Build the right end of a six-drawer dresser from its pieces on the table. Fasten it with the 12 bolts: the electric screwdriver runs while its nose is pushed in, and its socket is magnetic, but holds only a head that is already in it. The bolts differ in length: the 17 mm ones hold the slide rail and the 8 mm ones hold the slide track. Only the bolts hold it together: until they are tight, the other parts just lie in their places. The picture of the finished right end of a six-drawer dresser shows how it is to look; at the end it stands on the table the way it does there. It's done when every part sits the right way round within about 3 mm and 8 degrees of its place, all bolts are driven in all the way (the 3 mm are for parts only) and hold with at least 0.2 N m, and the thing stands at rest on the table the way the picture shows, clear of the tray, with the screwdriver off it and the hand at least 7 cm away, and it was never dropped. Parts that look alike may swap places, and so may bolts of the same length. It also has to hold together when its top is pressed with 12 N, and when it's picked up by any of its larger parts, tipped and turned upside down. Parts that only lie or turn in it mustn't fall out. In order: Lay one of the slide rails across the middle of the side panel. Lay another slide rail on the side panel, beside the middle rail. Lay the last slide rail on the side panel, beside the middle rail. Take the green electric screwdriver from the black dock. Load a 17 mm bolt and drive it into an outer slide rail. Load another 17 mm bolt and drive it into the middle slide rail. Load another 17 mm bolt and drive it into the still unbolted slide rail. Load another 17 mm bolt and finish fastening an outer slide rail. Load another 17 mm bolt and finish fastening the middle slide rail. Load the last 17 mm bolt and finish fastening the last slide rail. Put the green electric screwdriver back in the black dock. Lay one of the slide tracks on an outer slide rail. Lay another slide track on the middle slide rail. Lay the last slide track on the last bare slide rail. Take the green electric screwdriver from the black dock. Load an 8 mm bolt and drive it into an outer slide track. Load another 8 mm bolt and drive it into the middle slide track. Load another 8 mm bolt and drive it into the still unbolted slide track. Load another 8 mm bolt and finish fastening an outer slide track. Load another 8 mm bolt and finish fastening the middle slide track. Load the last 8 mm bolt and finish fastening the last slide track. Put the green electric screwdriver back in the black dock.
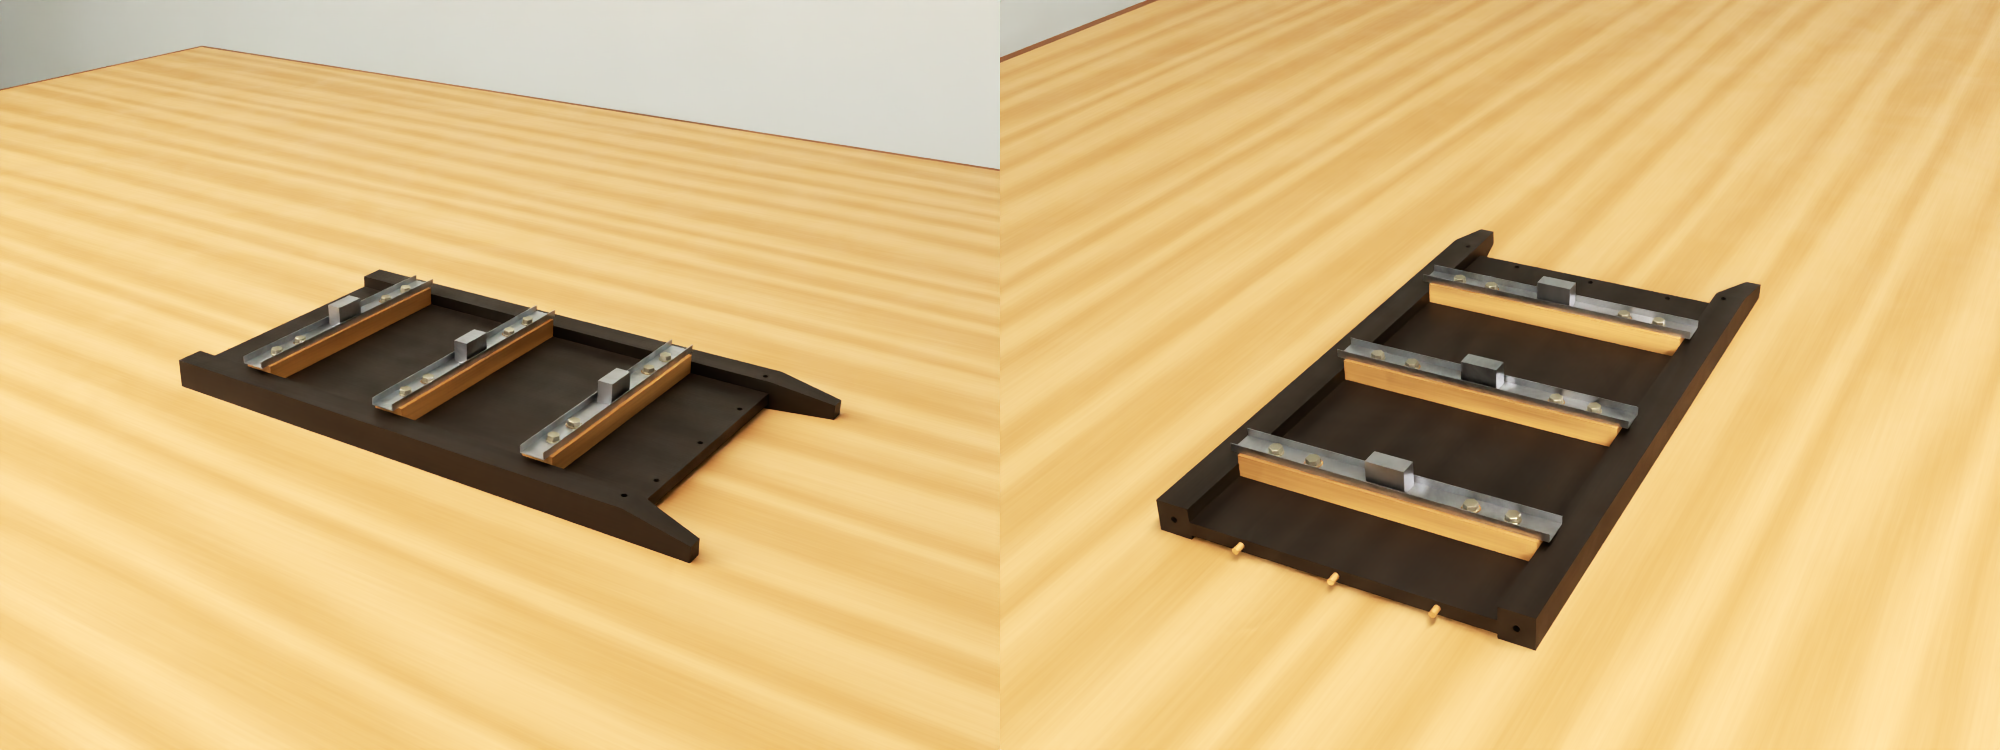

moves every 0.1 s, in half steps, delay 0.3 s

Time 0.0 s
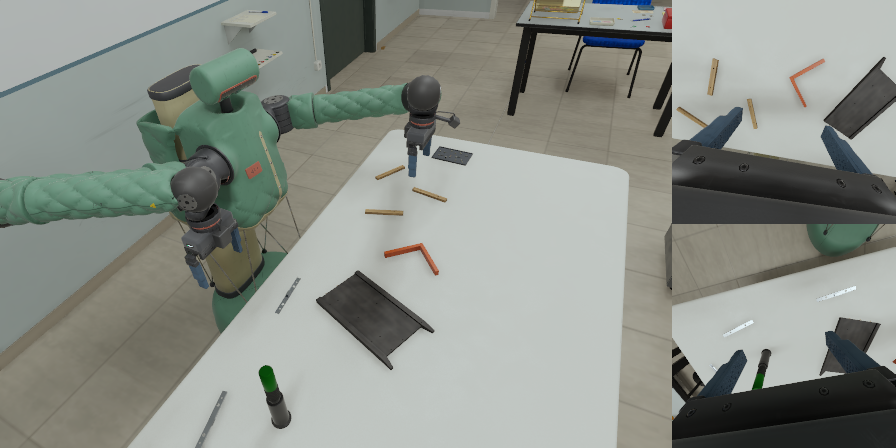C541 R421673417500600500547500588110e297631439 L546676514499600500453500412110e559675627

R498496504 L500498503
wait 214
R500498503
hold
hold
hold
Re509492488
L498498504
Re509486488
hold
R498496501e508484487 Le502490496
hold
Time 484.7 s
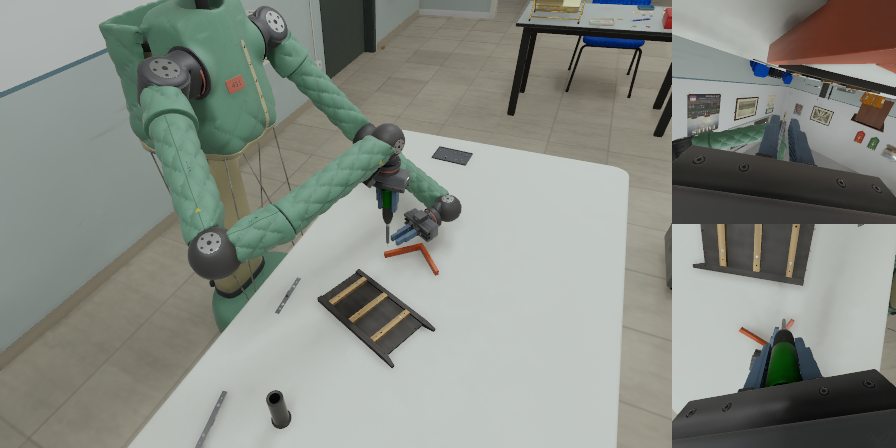C541 R521696488501600500412500547031e417660419 L528730494416510447553501415014e512716634

R421508434 L550504598529496486500
R422512438 L550504598528494487500
R425510439 L550502595528494487500
R425508439 L551502596528494487500e532452563
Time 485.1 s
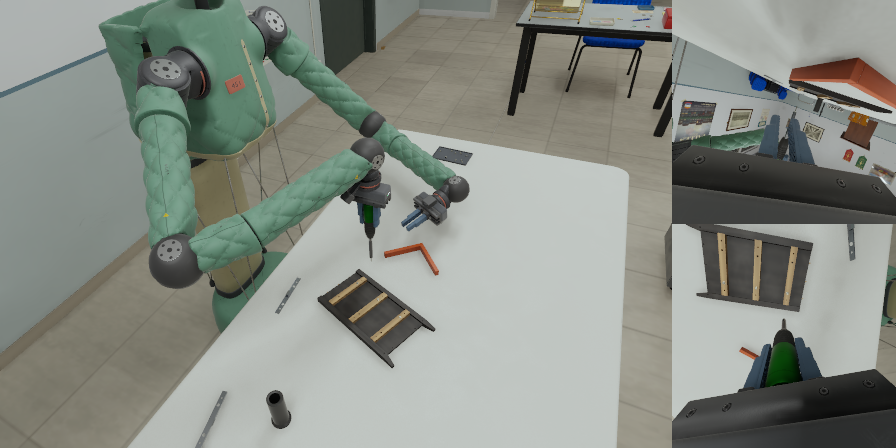C541 R506698475501600500412501547031e397658412 L538730511419526448556511418014e519711650

R436508448 L552504598528494487500
R453518460 L554508604527492485500
R473524477 L550508602527490485500
R488528491 L549504600527490485500
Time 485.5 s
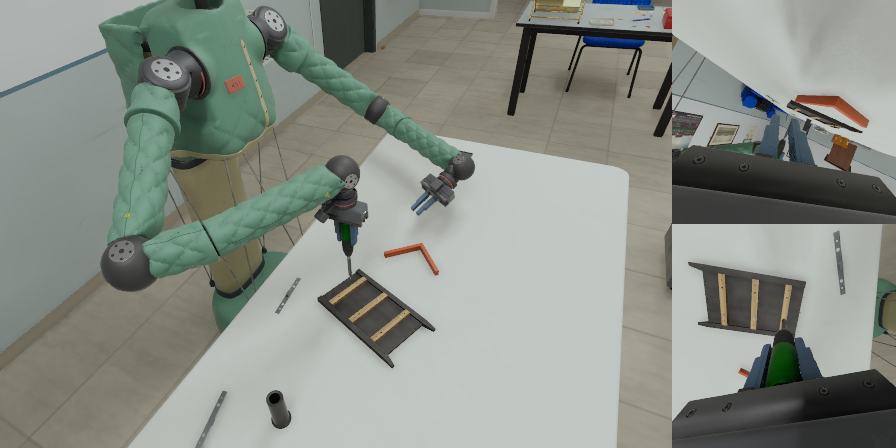C541 R490701461501600500412500547031e376652407 L548732531424544452561522424014e525702666

R497522500 L547504594527490485500
R500512503 L549504593525490484500
R497502502 L550504595524488485500
L551504599524488485500
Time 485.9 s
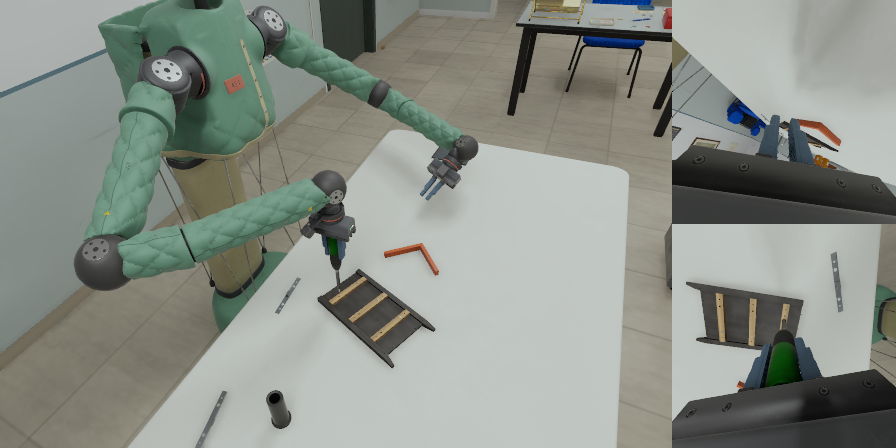C541 R483706455500600500412500547031e366651406 L559733552433560457569529433014e528692682

L553504598525486484500
L551502592523486483500e507458540
L550502595523486483500
L548504599523486483500
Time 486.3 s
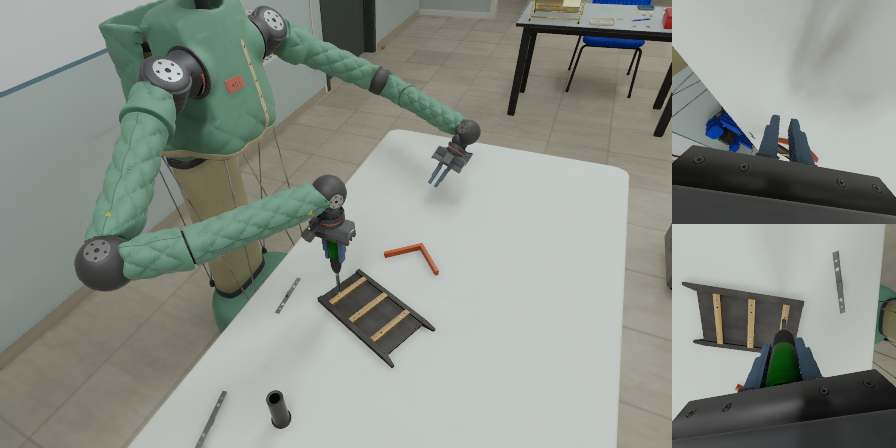C541 R483708455500600500412500547031e366651407 L570735571443574464577532445014e529683696

L548504599521486482500
L549502600521486482500
L551500599521484482500
L555500598520482480500
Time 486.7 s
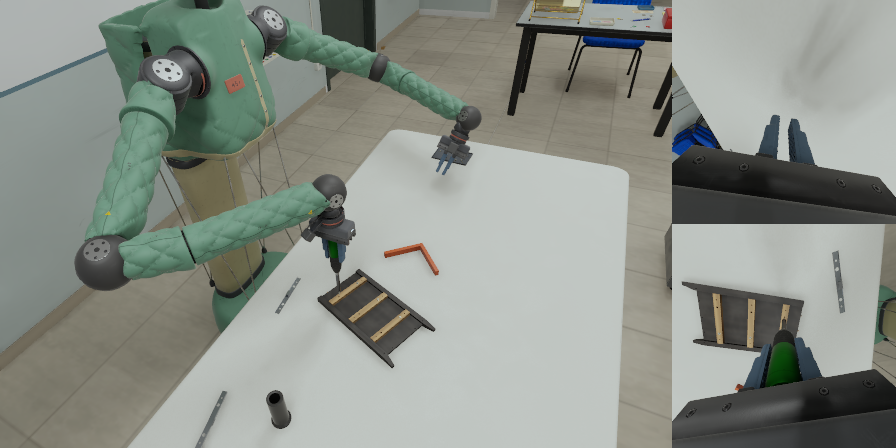C541 R483708455500600500412500547031e366651407 L581736591456585472586531459014e528674707

L556500596520482480500e497468530
Re514500499 L552502591520484480500
L552502594519484479500
L550504595516482478500
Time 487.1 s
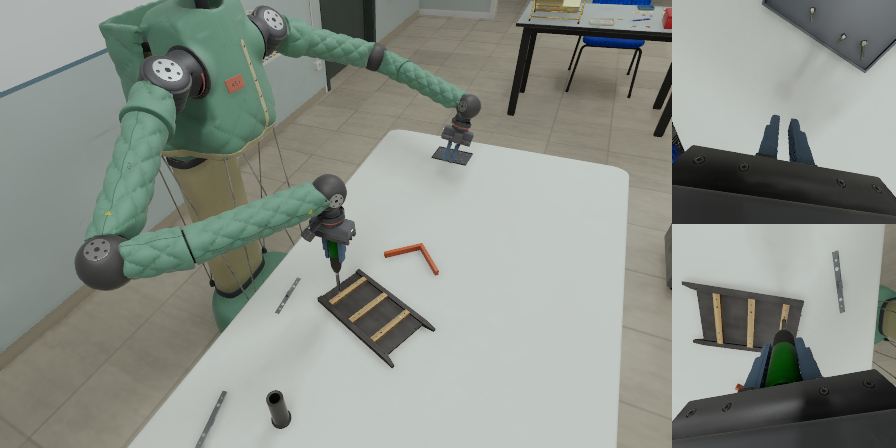C541 R483708455500600500412500547031e366651407 L592737611471594481593524473014e526667717

L549500593516482478500
L548496592515484479497
L539506573513488483500
L527524550509492488500
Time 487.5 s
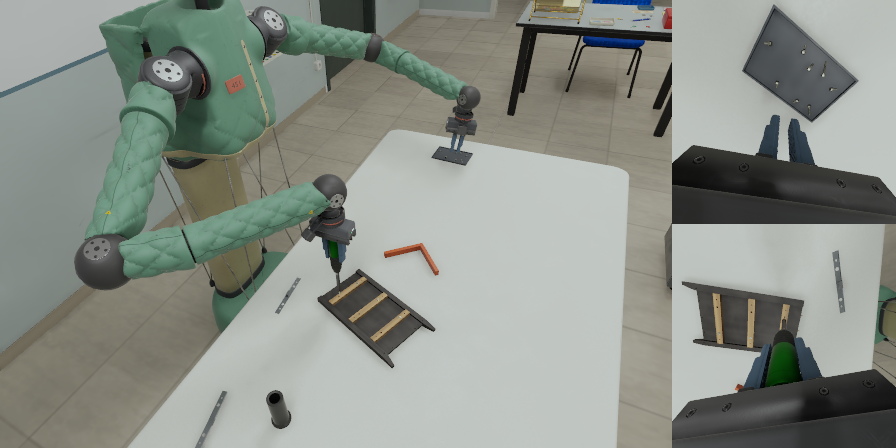C541 R483708455500600500412500547031e366651406 L603738631486599490598512487014e523660725

L514532522505496494500e505512486
L506530511
L500518503
hold
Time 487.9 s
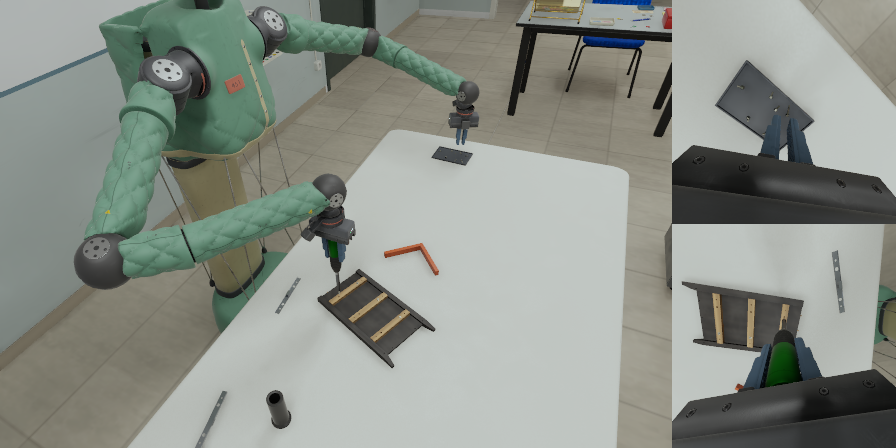C541 R483708455500600500412500547031e366651406 L612741646498600498600502497011e521657730

L497496500
hold
hold
hold
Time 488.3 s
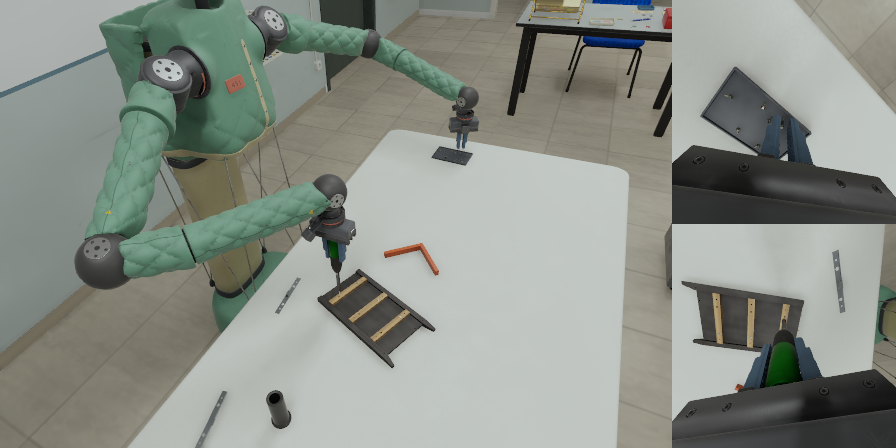C541 R483708455500600500412500547031e366651406 L613746648499600499600501498011e521658729

hold
hold
hold
hold
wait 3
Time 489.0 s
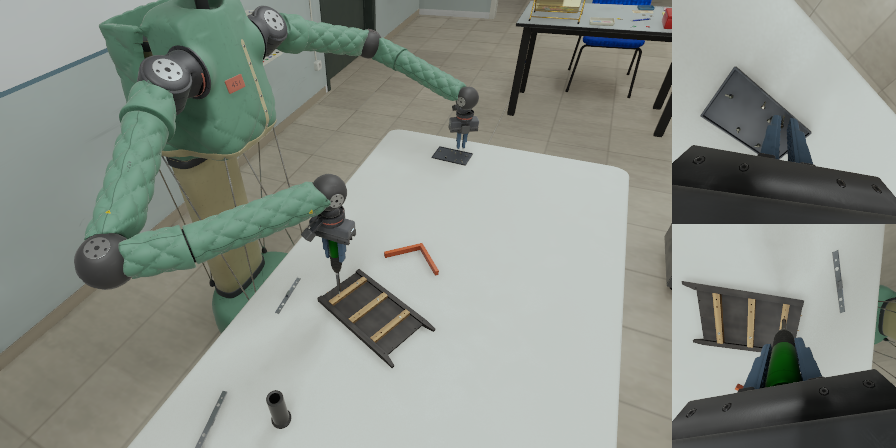C541 R483708455500600500412500547031e366651406 L613746647499600499600501498011e521658729

hold
hold
hold
hold
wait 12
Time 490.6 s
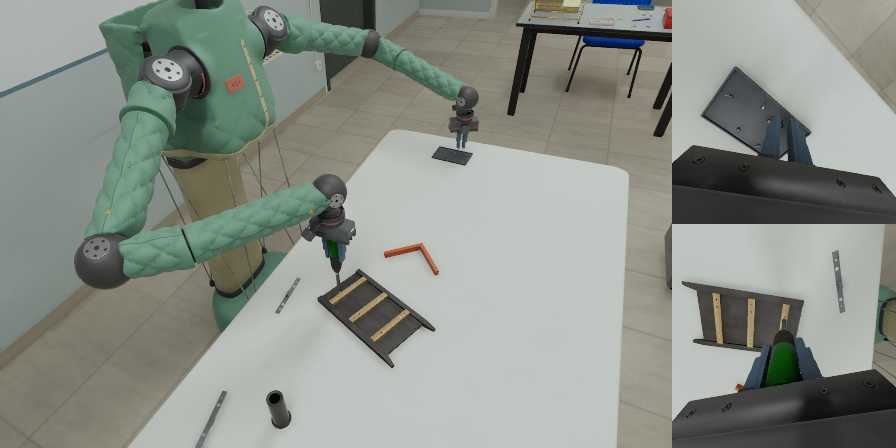C541 R483708455500600500412500547031e366651406 L613746647499600499600501498011e521658729

hold
hold
hold
hold
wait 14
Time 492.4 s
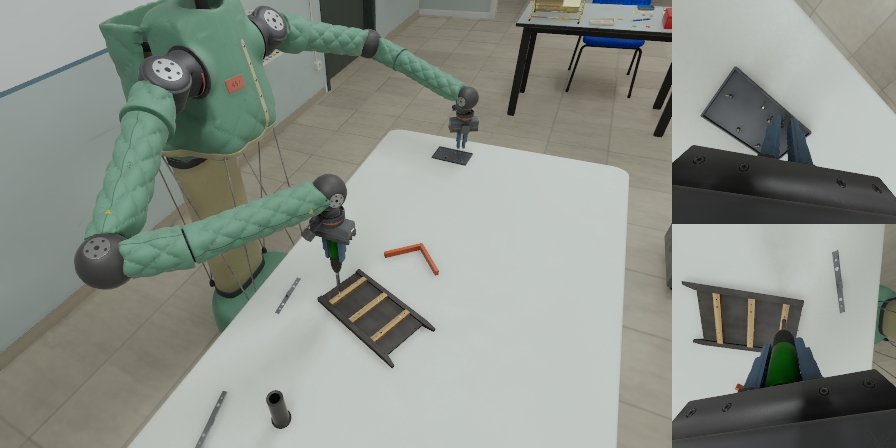C541 R483708455500600500412500547031e366651406 L613746647499600499600501498011e521658729

hold
hold
hold
hold
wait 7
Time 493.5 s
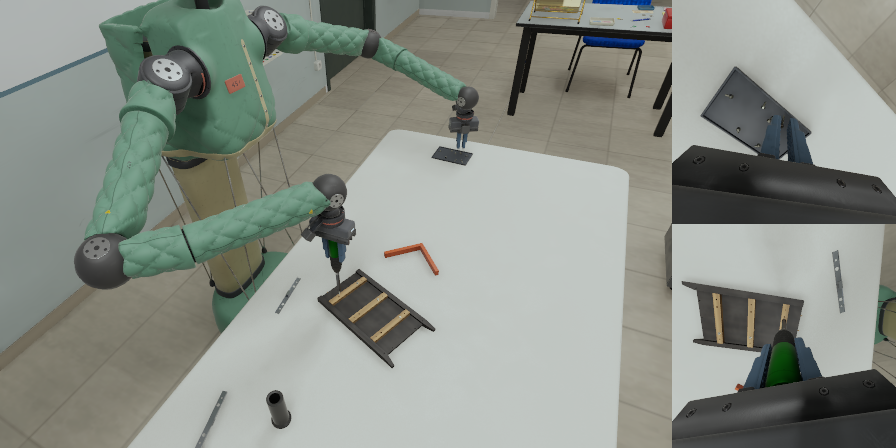C541 R483708455500600500412500547031e366651406 L613746647499600499600501498011e521658729

hold
hold
hold
hold
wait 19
